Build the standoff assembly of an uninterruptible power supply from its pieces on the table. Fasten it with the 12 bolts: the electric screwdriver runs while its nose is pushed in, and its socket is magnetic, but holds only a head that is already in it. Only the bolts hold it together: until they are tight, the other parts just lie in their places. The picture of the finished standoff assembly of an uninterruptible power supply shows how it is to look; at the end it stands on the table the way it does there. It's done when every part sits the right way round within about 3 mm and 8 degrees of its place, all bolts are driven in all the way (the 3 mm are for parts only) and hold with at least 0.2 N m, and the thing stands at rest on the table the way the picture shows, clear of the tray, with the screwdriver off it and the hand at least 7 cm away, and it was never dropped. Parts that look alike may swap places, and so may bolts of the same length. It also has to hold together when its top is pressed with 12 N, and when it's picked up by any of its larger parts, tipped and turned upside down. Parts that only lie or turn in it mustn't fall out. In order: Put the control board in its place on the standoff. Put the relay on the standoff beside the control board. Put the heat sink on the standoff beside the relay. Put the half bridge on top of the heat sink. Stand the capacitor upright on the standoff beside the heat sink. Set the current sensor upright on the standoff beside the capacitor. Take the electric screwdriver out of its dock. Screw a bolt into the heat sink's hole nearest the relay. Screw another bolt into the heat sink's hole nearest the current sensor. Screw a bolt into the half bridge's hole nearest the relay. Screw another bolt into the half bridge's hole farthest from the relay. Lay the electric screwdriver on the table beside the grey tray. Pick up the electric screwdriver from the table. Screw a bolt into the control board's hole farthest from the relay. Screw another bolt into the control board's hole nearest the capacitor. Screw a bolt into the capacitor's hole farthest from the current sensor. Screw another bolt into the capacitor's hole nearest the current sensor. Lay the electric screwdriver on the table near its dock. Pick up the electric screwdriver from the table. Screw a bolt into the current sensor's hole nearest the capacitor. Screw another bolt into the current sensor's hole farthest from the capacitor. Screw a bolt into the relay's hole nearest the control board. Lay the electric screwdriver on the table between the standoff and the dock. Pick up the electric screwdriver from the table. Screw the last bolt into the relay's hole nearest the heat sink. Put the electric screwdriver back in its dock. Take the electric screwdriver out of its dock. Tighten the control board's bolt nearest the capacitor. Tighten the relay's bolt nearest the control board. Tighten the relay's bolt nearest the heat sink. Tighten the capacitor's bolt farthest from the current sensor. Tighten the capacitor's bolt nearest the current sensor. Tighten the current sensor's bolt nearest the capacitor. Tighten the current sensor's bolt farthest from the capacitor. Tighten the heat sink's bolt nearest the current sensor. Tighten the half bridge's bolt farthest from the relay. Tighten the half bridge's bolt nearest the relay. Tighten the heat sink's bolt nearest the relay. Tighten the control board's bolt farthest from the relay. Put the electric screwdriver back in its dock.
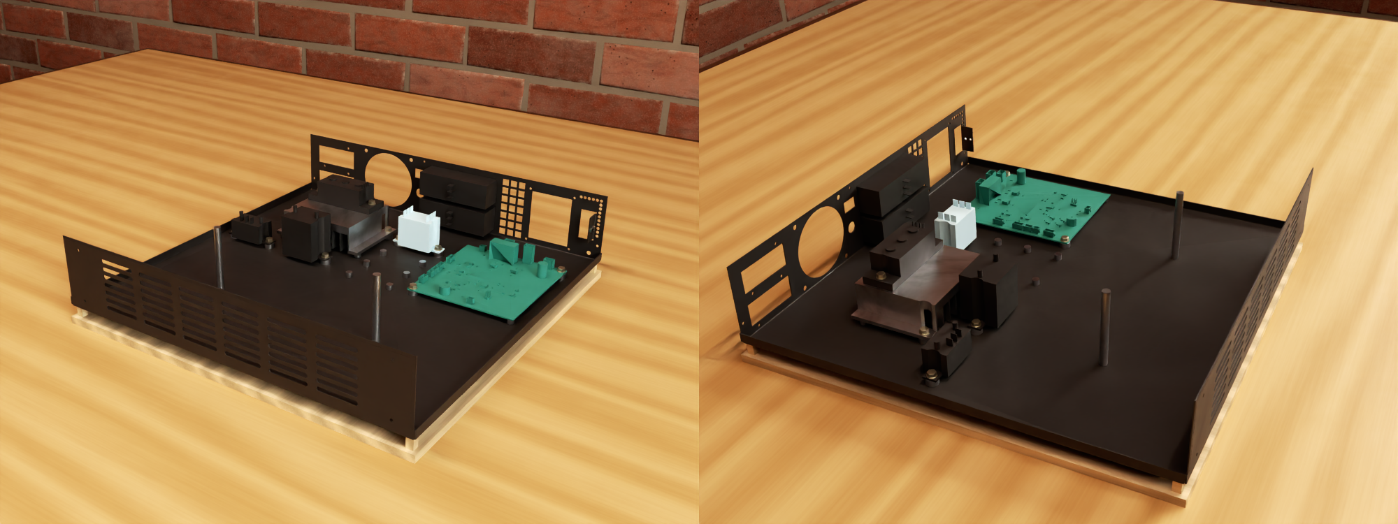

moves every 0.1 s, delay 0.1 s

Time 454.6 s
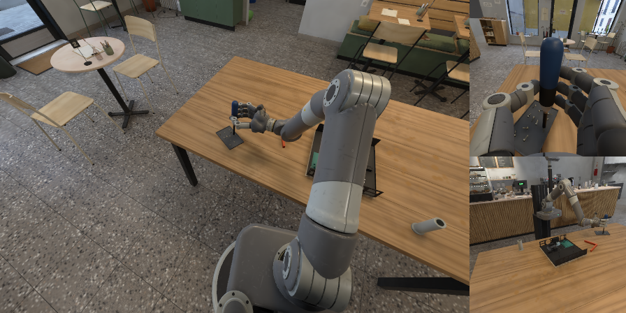C556 R504661421414513550550500587025t500476675i530525677m500525677r470524678e566567335 E512556

hold
hold
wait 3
R500501499499499500500
R502501498500496500500
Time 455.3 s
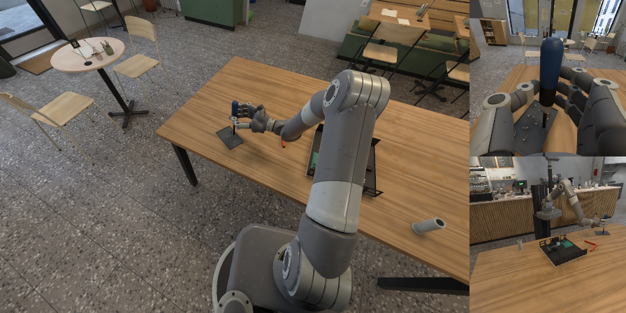C556 R504661421414514549550501587026t500476675i530524677m500525677r470524678e566568335 E512556

R504501495500492500500
R507501493500487500500
R509500491500484500500r500486495
R510500491499482500500
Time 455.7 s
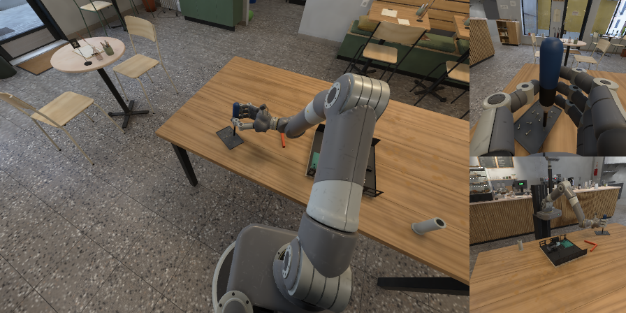C556 R506661419408513536537500593026t500476675i530524677m500525677r470524678e568570336 E512556

R509500490499481500500
R509500490500481500500
R508500490500481500500
R507500490500481500500
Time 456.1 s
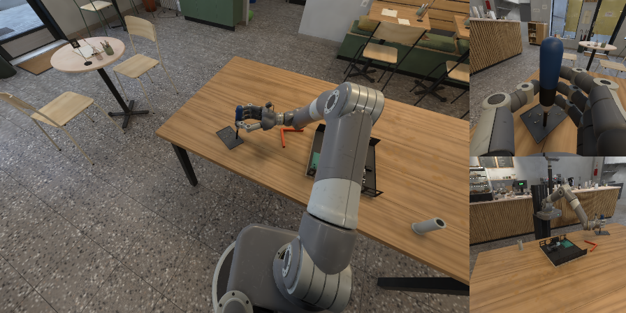C556 R510661413401513506506500600026t500476675i530524677m500525677r470524678e573580341 E512556

R507500491500482500500
R508500493500488500500
R509501495499493500500i500489497
R508501497r500485495
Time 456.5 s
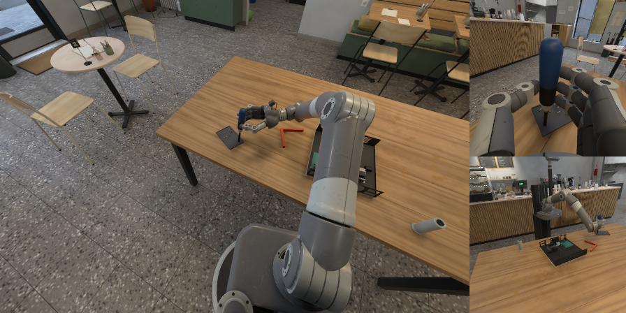C556 R513661410402514488488500599026t500476675i530524677m500525677r470524678e574587343 E512556

R507500499500499500500
R505498499
R502496499500500499500
R496492499501500497500
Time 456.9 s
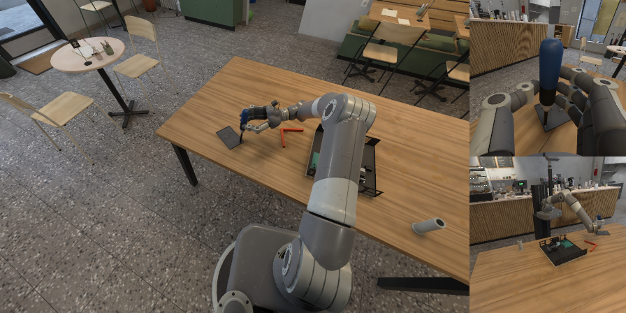C556 R516661409402514486486501599026t500476675i530524677m500525677r470524678e576588343 E512556

R489489497503500493500e484475495
R477491491506500485500
R466495485509501478500
R461501482512501474500
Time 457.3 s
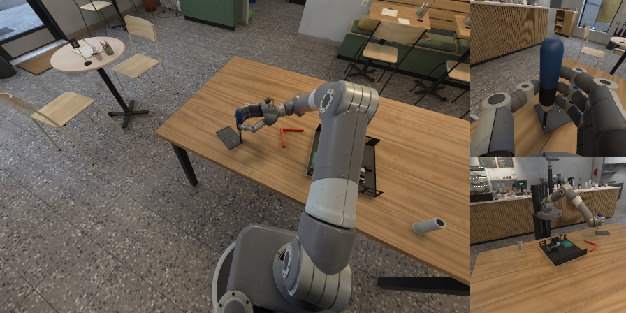C556 R506658406407535489486495599026t500476675i530524677m500525677r470524678e564571337 E512556

R461506482513500471500
R462512484512500470500
R462516485512500471500
R465521485512499471500
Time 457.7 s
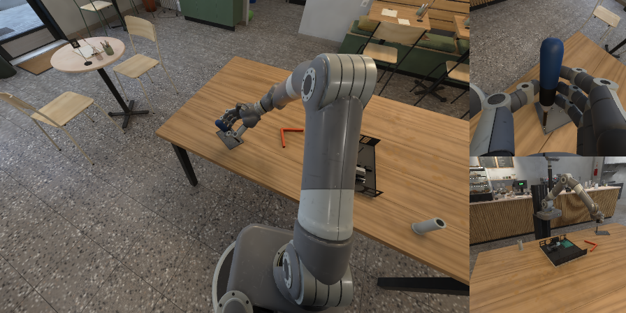C556 R491663400427568497483485597026t500476675i530524677m500525677r470524678e547554328 E512556

R468525486512499470500e458483476
R472529488511499471500e464493483
R477529491510498474500e461501489
R483525494507498481500
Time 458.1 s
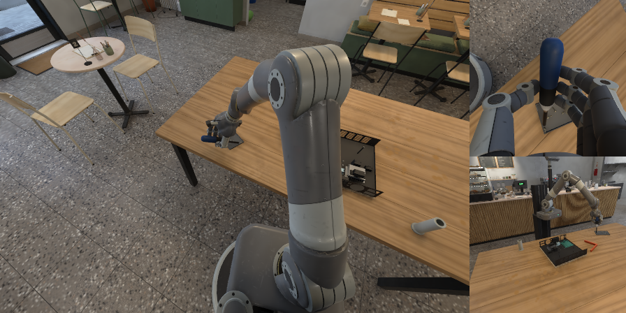C556 R479675394461592509473479594025t500476675i530524677m500525677r470524678e529547318 E512556

R490519497504499489500
R498513499502500495500
R500507499501500498500
R500504499r500486496
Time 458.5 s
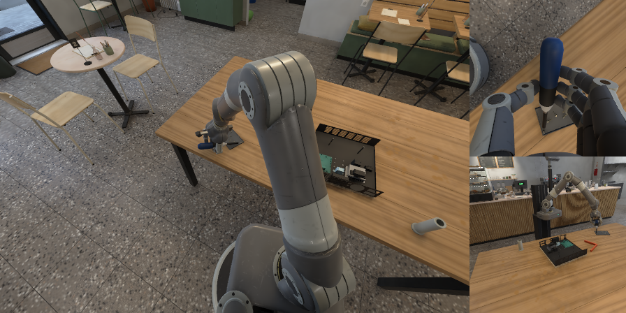C556 R475683393475596514469478592025t500476675i530525678m500525677r470524677e517549316 E512556

Ri500488496
hold
hold
hold
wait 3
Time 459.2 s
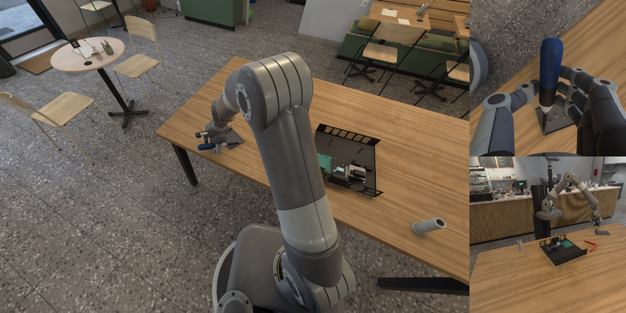C556 R475684393476596515468478592025t500476675i530525678m500525677r470524677e516550316 E512556

hold
hold
hold
Rr500487496
hold
hold
hold
hold
hold
hold
hold
hold
hold
hold
Ri500487495
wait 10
R502500499
R507500497500498503500
R509500496500497503500
R509500499r500487497
R505501500
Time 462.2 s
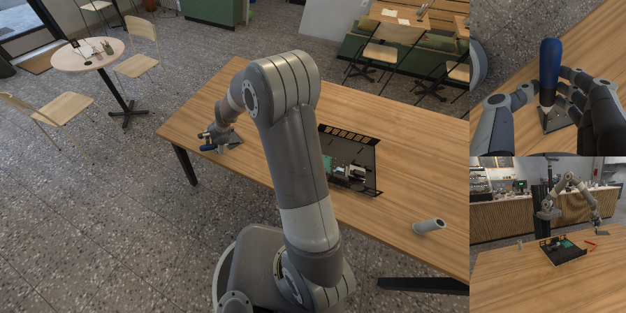C556 R477684392475596515466477591025t500476675i530524678m500525677r470524677e518549316 E512556

R504501501
R504501502
R503502502
R502502501
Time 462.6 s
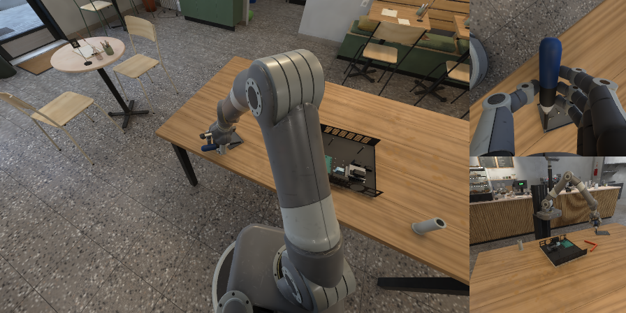C556 R479684393475596515466477591025t500476675i530524678m500525677r470524677e520549317 E512556

R503502501
R504502502
hold
R504501502
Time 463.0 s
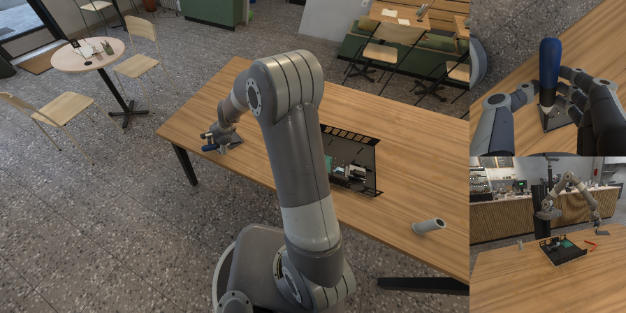C556 R479684393475596515466477591025t500476675i530524678m500525677r470524677e520549318 E512556

hold
R505501502
hold
R504501503
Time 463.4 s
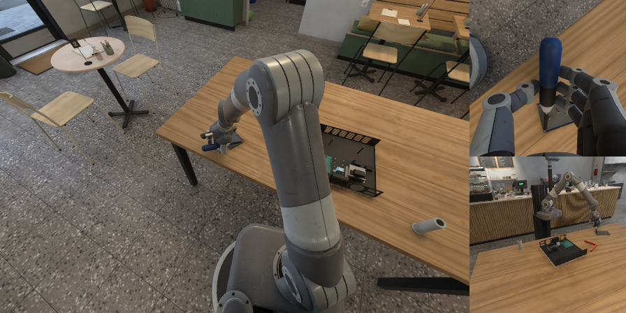C556 R480684394475596515466477591025t500476675i530524678m500525677r470524677e520549318 E512556

R504501502
R505501502
hold
hold
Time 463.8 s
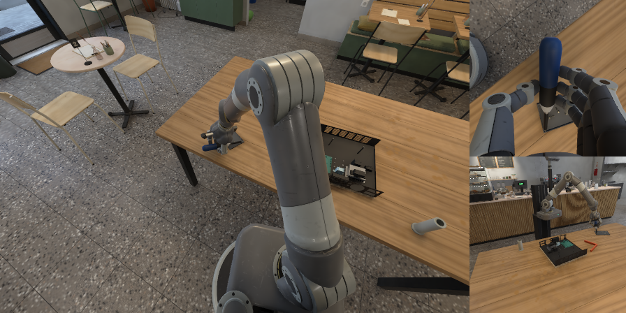C556 R480684394474596514466477591025t500476675i530524678m500525677r470525678e521549318 E512556

R504501502
R503499502
R501497501
R500496500
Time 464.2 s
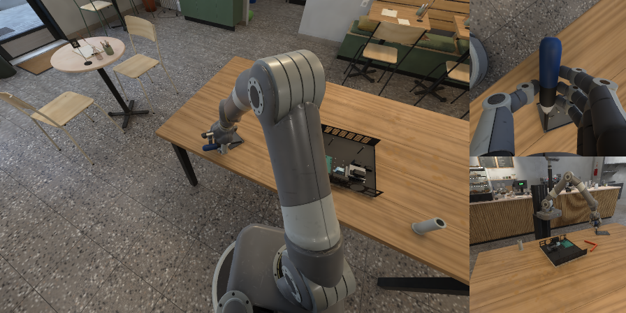C556 R480684394474596514466477591025t500476675i530524678m500525677r470525678e521549318 E512556

R498495501
R497493501
R497493501
R498492501500500501500
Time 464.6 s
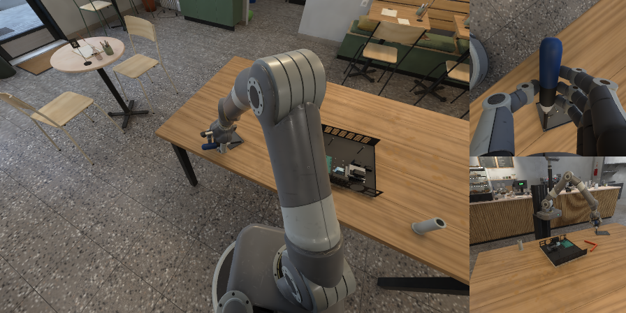C556 R479683394474596514466477591025t500476675i530524677m500525677r470524678e520549317 E512556

R498490502
R499488504
R501487504
R502490503r500486495
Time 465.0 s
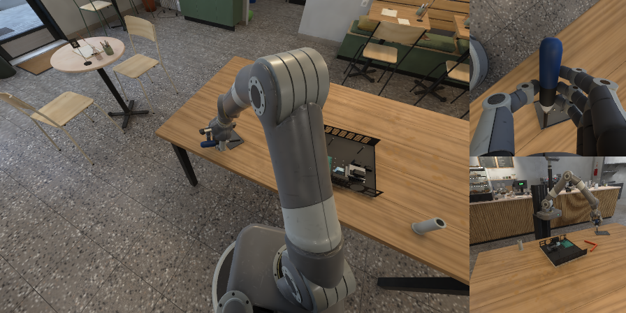C556 R479678395473595514466477591025t500476675i530524677m500525677r470525678e521547315 E512556

R502494502
hold
R500499500
hold
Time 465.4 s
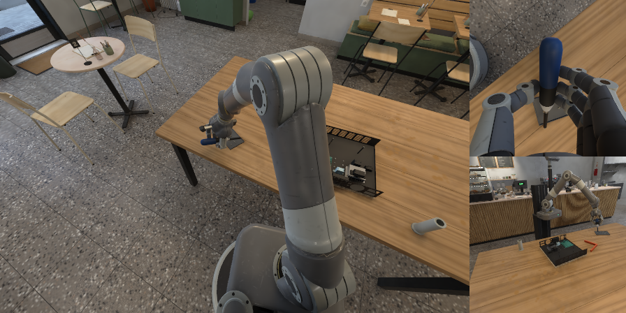C556 R479676396473595514466477591025t500476675i530524677m500525677r470524678e521547315 E512556

hold
hold
hold
Rm500488497
hold
hold
hold
hold
hold
hold
hold
hold
hold
hold
hold
hold
hold
hold
hold
Rr500485495
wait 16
R501498500
R502492499t500523491
R503485499
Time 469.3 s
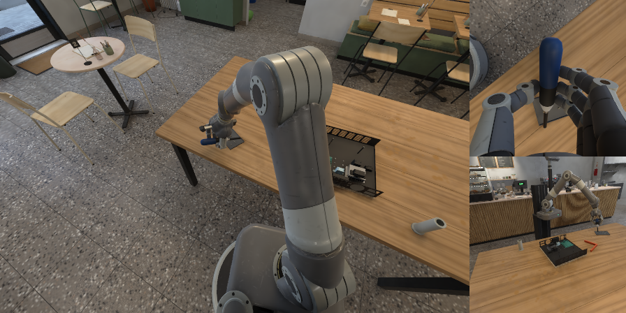C556 R479676396473595514466477591025t500476675i530524677m500525677r470524678e521547315 E512556

R506474499501502501500
R510464500501503501500
R514455500501503501500
R517452501502503502500
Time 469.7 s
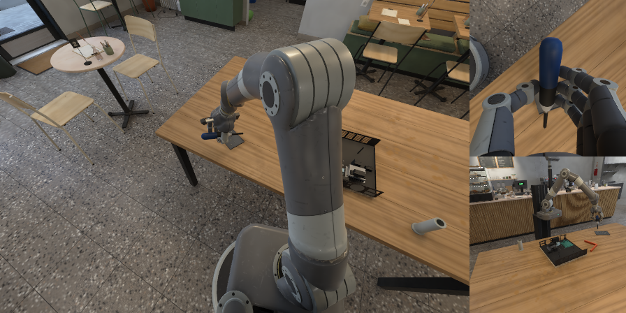C556 R483663396472595516470475592025t500476676i530524677m500525677r470524678e524542309 E512556

R520453502502504502500
R523456502502505502500
R529466501502506503500
R537477499503507504500
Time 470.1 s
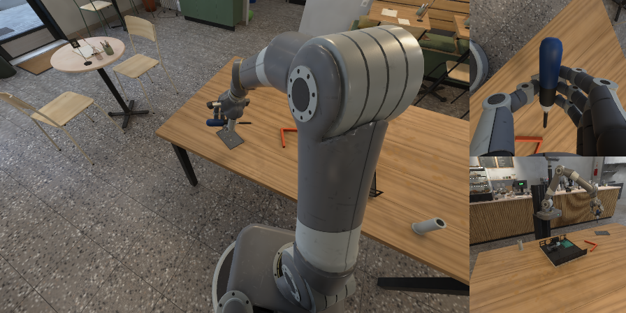C556 R492644396470593522477471593025t500476676i530524677m500525677r470524678e531534298 E512556

R546487499503509505500
R552492500504510506500
R555497500504511507500
R555500498504511507500
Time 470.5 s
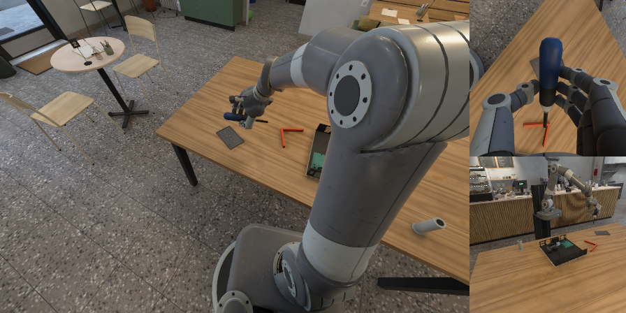C556 R512639396466589531493465593025t500476676i530524677m500525677r470524678e539530290 E512556

R554501497504511508500
R553501496504511508500i500488496
R554501494504511508500
R555501493504510509500
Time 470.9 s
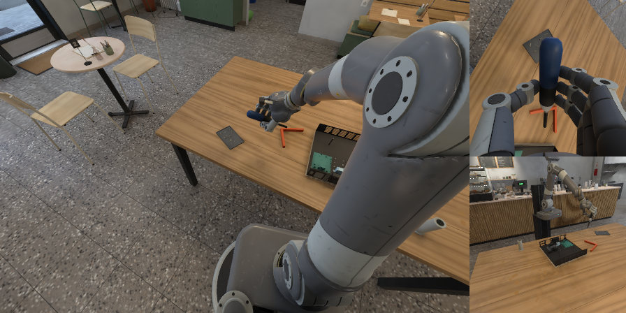C556 R536640395462582543513459590025t500476676i530524677m500525677r470524678e546528285 E512556

R553500492504510510500
R552500492504510510500
R552500491504510510500
R552500491504510510500
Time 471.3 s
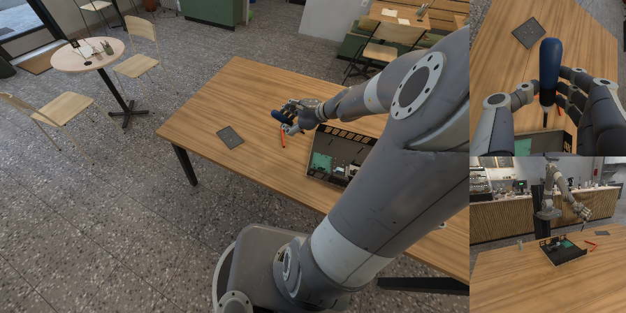C556 R559640391458573554533457584025t500476676i530524677m500525677r470524678e553528285 E512556

R553501490503510510500
R552502490503509511500
R552502487503508512500
R552502485504508512500e526511515
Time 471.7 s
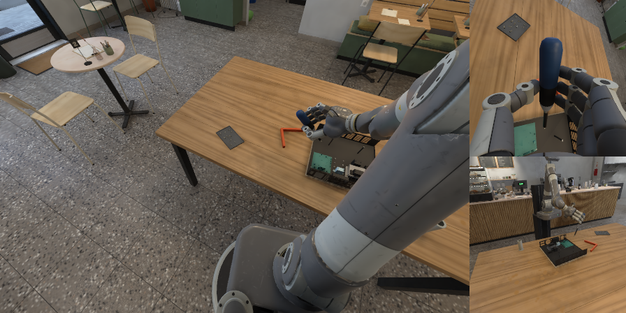C556 R582641387455563564552460576025t500476676i530524677m500525677r470524678e562531288 E512556

R552501483504508512500
R550500483503508512500
R551500483503507512500
R552500482503506513500
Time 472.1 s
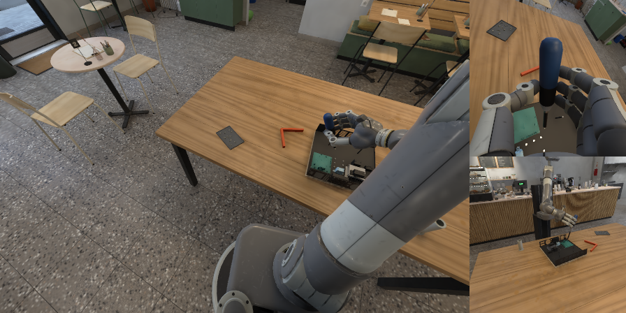C556 R608641378452549573568468566025t500476676i530524677m500525677r470524678e578538294 E512556

R551501481503506513500
R550501480503506513500
R549500478503506513500
R549500476503505513500
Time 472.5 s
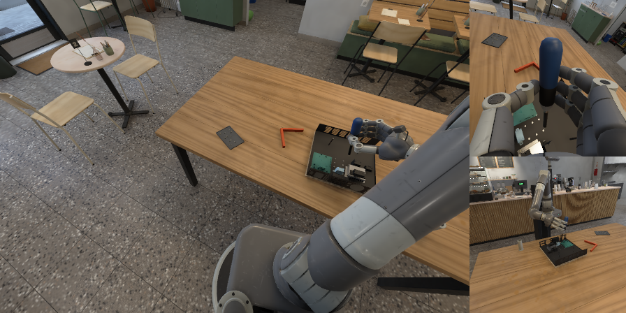C556 R627641370451537579578479559025t500476676i530524677m500525677r470524678e591545295 E512556

R548500475503505513500
R546501475503505513500
R542503478502504512500
R537507481502503511500r500485494
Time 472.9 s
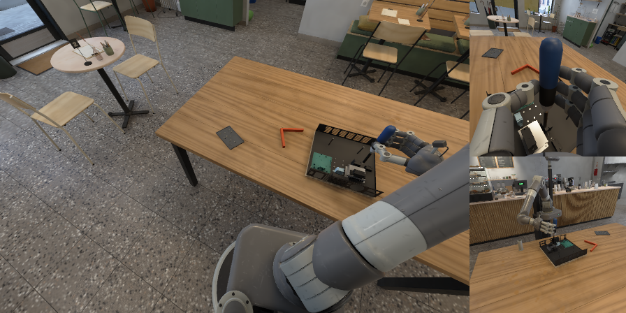C556 R650642358450523584585494552025t500476676i530524677m500525677r470524678e612559290 E512556

R528511487502502508500
R519515491502502505500e519523497
R508516496501501503500
R501516499
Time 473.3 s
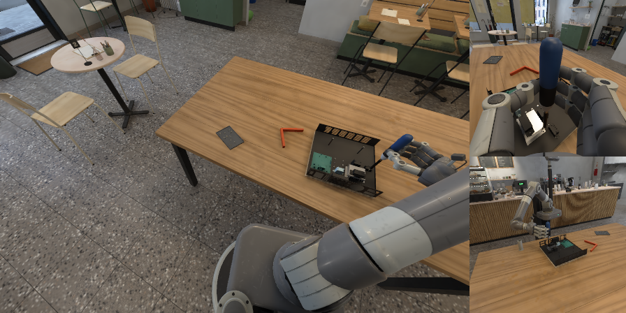C556 R659647354450517585586501550025t500476676i530524677m500525677r470524678e619567287 E512556

R499511500
R499506500
hold
R500500500
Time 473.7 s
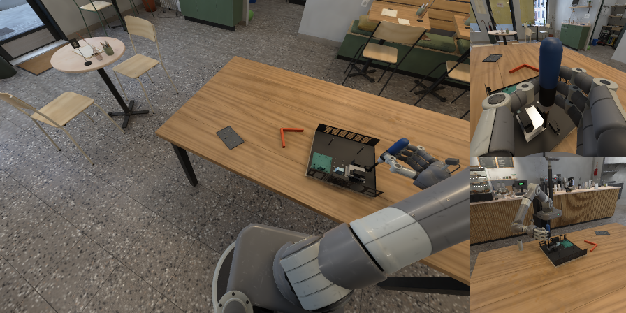C556 R659652354450517585586501550025t500476676i530524677m500525677r470524678e622571288 E512556

hold
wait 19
R499500500i500489496
R497502501
R497503502
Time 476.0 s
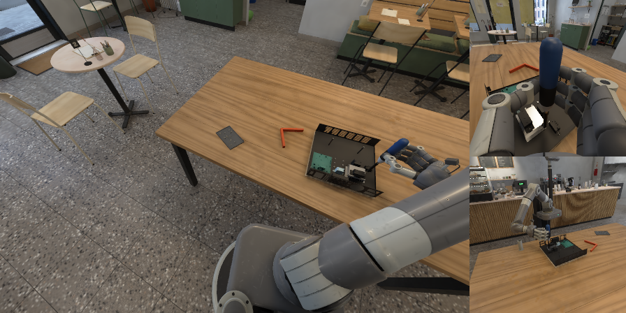C556 R659652354450517585586501550025t500476676i530524677m500525677r470524678e622571288 E512556

R498503502
R499503501
R499503500
R499502500
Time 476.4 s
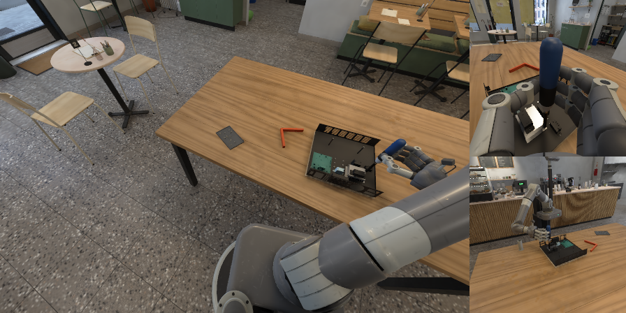C556 R658654355450517585586501550025t500476676i530524677m500525677r470524678e622572289 E512556

R500501500
R500502500r500485495
Ri500488496
hold
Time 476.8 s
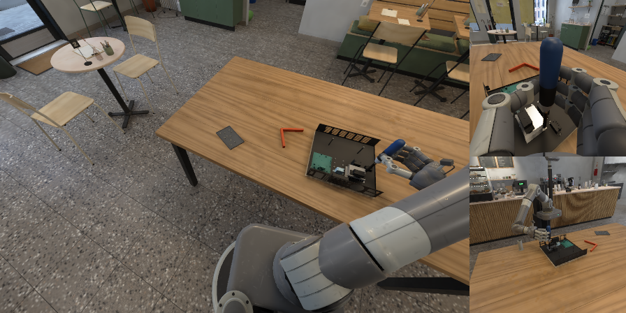C556 R658654355450517585586501550025t500476676i530524677m500525677r470524678e622572289 E512556

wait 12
R500500500
R500498500
R499497500
hold
R500498500
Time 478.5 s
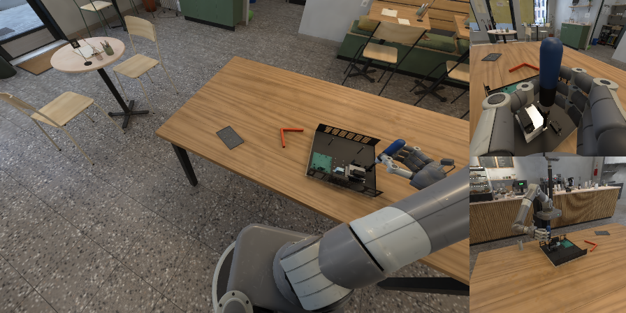C556 R658654355450517585586501550025t500476676i530524677m500525677r470524678e622572289 E512556

R500500500
R500502500
R500502500
hold
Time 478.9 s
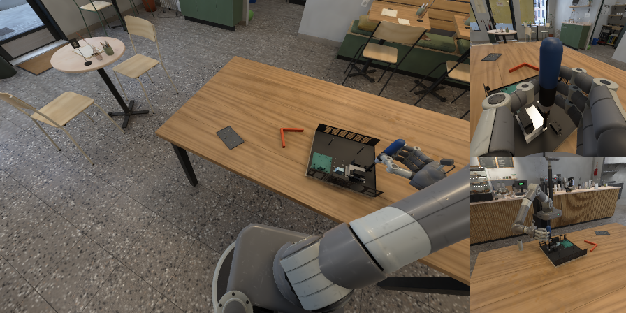C556 R658654355450517585586501550025t500476676i530524677m500525677r470524678e622572289 E512556

R500500499
hold
hold
hold
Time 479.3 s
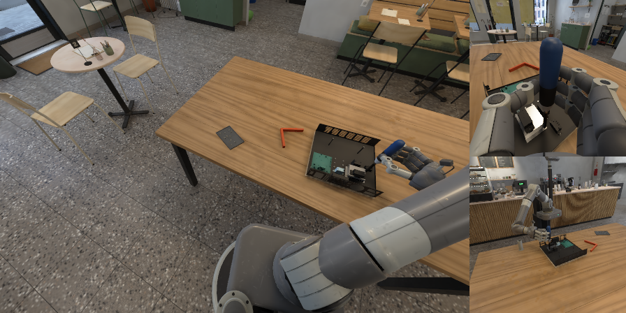C556 R658655355450517585586501550025t500476676i530524677m500525677r470524678e622573289 E512556

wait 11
R500500500
hold
R500501500
R500501500m500488496
R500502500
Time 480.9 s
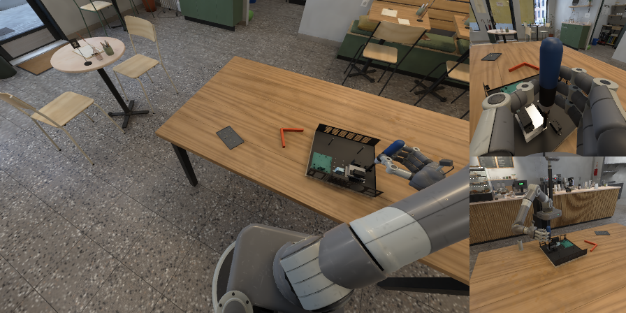C556 R658655355450517585586501550025t500476676i530524677m500525677r470524678e623573289 E512556

R500502500
R499502500
hold
hold
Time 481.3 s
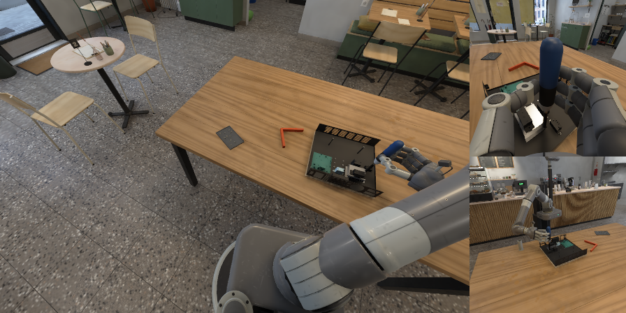C556 R658656355450517585586501550025t500476676i530524677m500525677r470524678e623573289 E512556

R500501500i500489496
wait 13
R500500500
R500498500
R500497500
R500497501
R500499501
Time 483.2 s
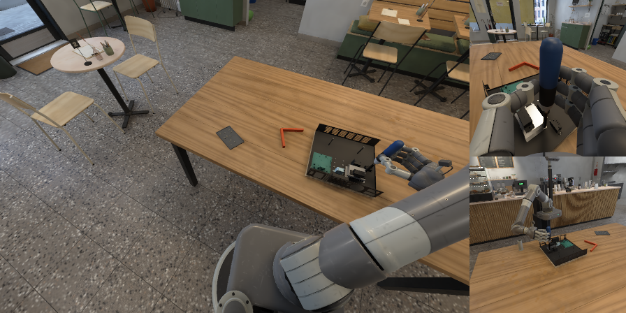C556 R658655355450517585586501550025t500476676i530524677m500525677r470524678e623573289 E512556

R500500500
R500501499
R500501499
R500501500
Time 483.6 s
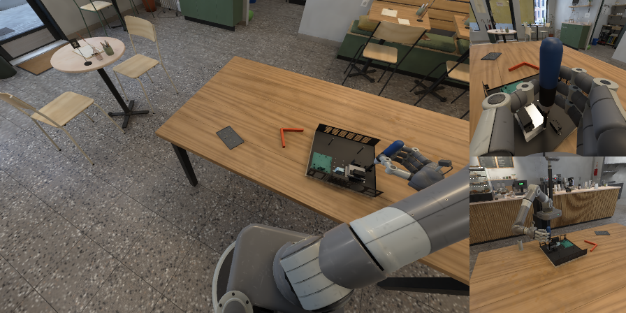C556 R658656355450517585586501550025t500476676i530524677m500525677r470524678e623573289 E512556

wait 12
Ri500489497
hold
hold
R500499499
R500497499
hold
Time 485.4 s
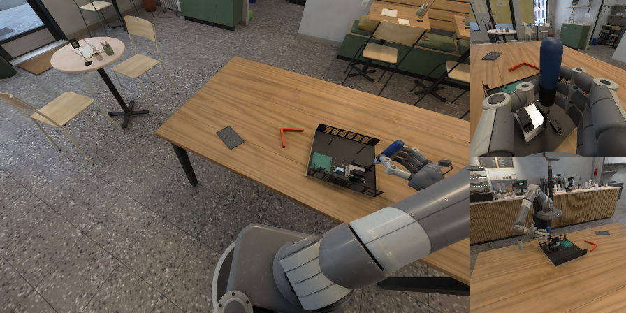C556 R658656355450517585586501550025t500476676i530524677m500525677r470524678e623573289 E512556

hold
R500500500
R500501500
R500501500
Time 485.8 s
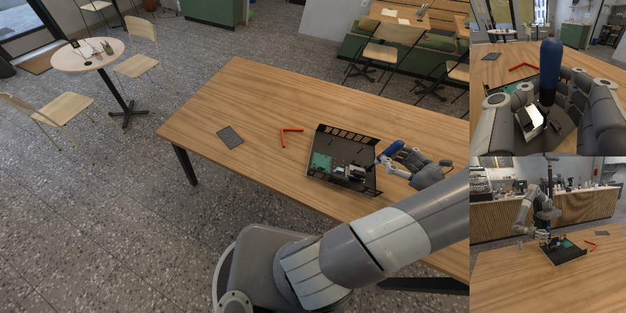C556 R658655355450517585586501550025t500476676i530524677m500525677r470524678e623573288 E512556

hold
hold
hold
hold
hold
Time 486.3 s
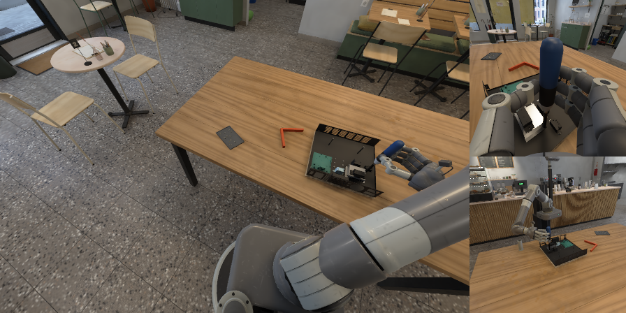C556 R658656355450517585586501550025t500476676i530524677m500525677r470524678e623573289 E512556

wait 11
R500499500
R500498501
hold
hold
